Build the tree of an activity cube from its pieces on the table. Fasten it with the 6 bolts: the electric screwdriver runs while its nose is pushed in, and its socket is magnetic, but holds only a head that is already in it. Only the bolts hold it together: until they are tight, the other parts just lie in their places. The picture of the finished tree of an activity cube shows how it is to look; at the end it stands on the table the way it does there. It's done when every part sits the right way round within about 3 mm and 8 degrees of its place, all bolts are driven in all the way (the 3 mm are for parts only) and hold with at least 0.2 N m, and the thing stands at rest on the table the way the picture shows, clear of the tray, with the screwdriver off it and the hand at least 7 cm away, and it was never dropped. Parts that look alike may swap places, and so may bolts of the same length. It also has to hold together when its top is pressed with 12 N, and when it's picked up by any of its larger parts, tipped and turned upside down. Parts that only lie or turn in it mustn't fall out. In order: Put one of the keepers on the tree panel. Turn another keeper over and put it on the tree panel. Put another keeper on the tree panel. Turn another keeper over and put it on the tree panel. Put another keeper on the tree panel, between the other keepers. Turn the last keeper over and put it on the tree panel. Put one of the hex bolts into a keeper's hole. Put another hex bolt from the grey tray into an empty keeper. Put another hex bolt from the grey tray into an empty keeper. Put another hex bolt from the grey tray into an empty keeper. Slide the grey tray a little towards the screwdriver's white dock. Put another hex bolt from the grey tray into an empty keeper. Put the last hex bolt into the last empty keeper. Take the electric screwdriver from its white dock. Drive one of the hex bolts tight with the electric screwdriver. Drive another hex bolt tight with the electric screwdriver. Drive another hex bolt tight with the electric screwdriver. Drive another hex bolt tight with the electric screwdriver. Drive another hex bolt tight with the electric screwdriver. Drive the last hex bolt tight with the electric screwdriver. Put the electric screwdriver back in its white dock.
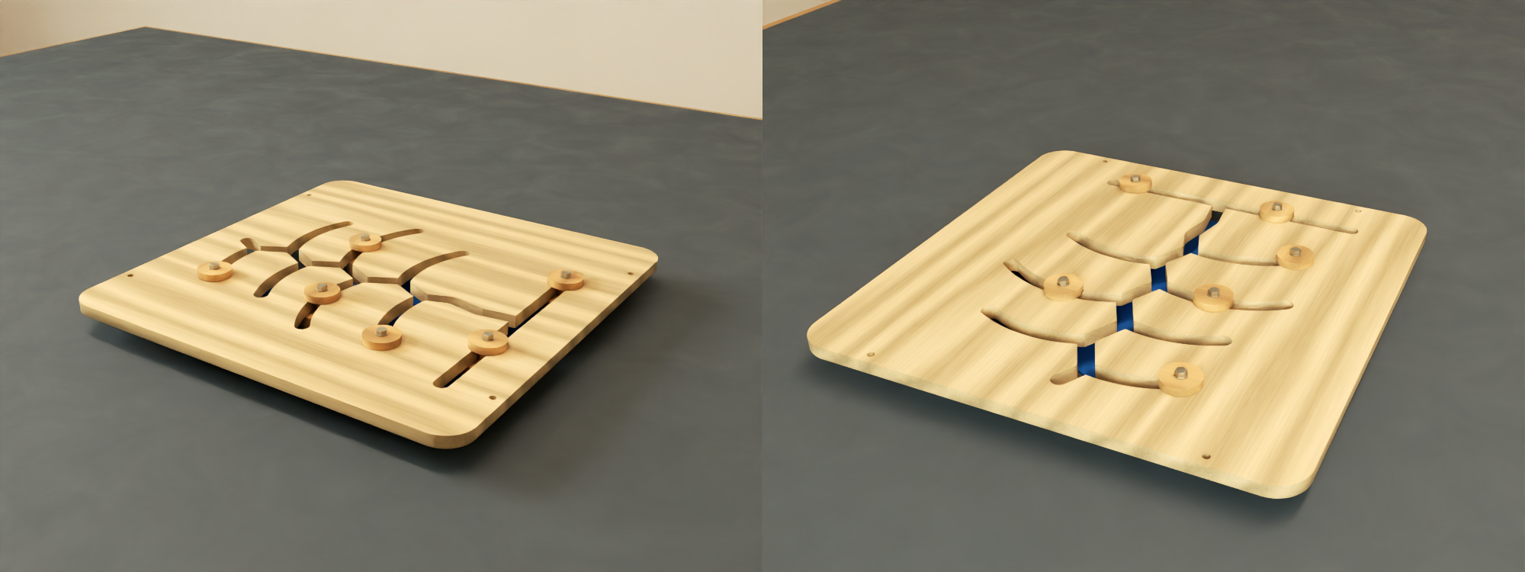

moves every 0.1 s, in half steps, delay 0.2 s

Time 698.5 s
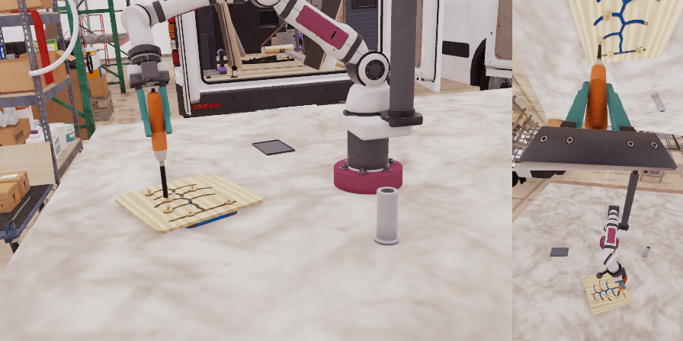C518 R447560506515591461594500535031

R500500500
R500502500
R500502500
hold
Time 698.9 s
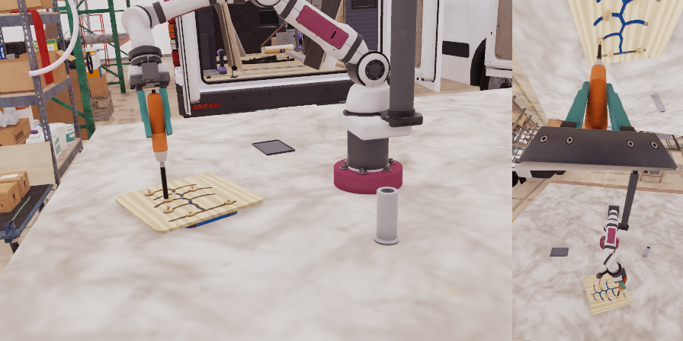C518 R447561506515591461594500535031

R502500501
R502502501
R500502500
hold
